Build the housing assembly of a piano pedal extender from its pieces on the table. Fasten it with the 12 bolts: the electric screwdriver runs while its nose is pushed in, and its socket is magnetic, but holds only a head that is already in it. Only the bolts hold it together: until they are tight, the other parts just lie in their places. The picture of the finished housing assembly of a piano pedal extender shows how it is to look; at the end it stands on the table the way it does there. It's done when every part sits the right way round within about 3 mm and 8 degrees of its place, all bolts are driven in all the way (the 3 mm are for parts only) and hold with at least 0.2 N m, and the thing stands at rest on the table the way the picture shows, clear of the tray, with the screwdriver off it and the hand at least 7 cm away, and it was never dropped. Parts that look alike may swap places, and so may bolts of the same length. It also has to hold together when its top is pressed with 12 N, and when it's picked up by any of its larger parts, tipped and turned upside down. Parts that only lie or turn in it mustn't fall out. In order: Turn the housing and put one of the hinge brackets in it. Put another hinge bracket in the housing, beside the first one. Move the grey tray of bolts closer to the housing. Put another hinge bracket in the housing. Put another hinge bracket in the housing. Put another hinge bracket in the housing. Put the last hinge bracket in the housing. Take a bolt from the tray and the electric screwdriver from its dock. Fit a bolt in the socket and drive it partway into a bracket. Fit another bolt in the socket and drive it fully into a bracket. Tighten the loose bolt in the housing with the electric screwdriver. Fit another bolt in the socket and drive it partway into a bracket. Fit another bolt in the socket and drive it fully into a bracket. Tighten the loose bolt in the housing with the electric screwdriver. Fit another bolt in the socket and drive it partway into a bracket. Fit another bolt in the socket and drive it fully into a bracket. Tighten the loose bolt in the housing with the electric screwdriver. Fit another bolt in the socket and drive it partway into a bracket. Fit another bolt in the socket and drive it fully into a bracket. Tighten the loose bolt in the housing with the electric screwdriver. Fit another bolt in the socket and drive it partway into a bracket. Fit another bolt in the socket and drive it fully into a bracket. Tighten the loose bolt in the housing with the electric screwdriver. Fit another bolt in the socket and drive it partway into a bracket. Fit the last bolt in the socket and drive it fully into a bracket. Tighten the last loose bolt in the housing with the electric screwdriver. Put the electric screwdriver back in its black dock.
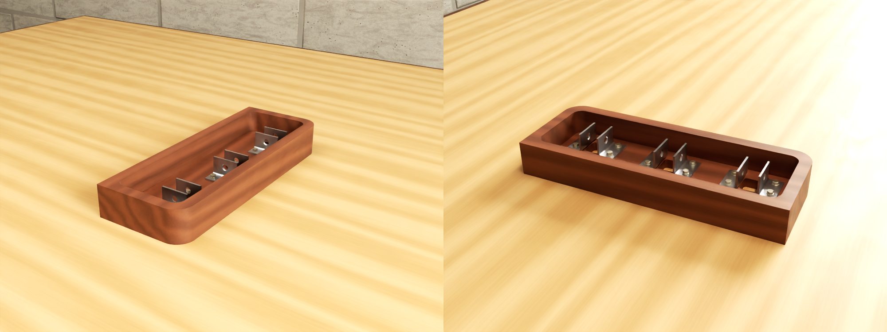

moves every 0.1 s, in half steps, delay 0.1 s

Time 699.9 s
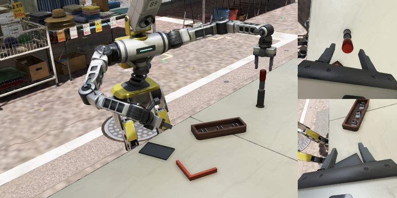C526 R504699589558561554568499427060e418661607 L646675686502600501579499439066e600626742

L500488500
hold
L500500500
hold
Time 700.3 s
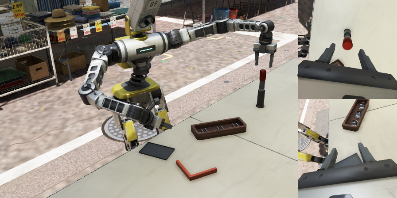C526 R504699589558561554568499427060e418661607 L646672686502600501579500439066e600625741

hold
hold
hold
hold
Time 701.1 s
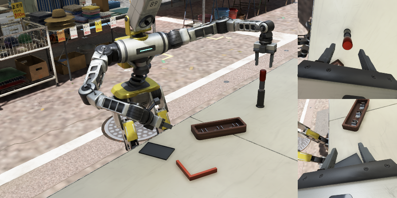C526 R504699589558561554568499427060e418661607 L646672686502600501579500439066e600625741

done
